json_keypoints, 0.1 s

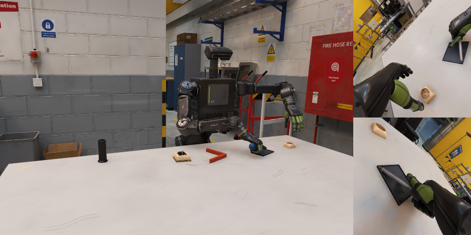R 562 -17 -6, 15 2 -99, 68 73 12, 0, tips 68 95 79, 21 33 78, 6 27 67, -11 25 62, -28 39 74. L 500 270 122, 0 1 -100, -97 25 0, 85, tips 15 3 125, 21 -97 125, 4 -97 125, -12 -98 122, -28 -97 106. Base. Camera 1660 -899 468, -92 35 -19, 35 93 1
{"right": {"points": [543.5, -19.3, 112.3, 555.2, -24.6, -7.5, 568.7, -10.0, -5.1], "thumb": [67.6, 95.0, 79.0], "index": [20.9, 33.2, 78.1], "middle": [5.5, 27.0, 66.7], "ring": [-10.6, 24.5, 61.9], "little": [-27.5, 39.4, 73.7]}, "left": {"points": [500.0, 268.7, 242.3, 449.3, 282.8, 122.3, 551.2, 256.2, 122.3], "thumb": [14.5, 3.1, 124.6], "index": [21.1, -97.1, 125.2], "middle": [4.0, -97.3, 125.1], "ring": [-12.1, -97.8, 121.7], "little": [-27.6, -96.6, 106.3]}, "base": [0.0, 0.0, 0.000]}

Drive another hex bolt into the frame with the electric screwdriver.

{"right": {"points": [539.8, -13.8, 109.2, 552.5, -21.2, -10.3, 565.9, -6.5, -8.1], "thumb": [64.7, 96.0, 80.0], "index": [20.9, 32.8, 73.8], "middle": [5.3, 28.7, 61.6], "ring": [-10.7, 27.3, 57.2], "little": [-27.4, 39.0, 70.4]}, "left": {"points": [499.8, 269.1, 242.3, 449.1, 283.2, 122.3, 551.2, 256.4, 122.4], "thumb": [14.6, 3.3, 124.6], "index": [21.0, -97.3, 125.2], "middle": [4.1, -97.4, 125.1], "ring": [-12.1, -98.0, 121.7], "little": [-28.1, -98.3, 106.0]}, "base": [-0.1, 0.0, 0.000]}
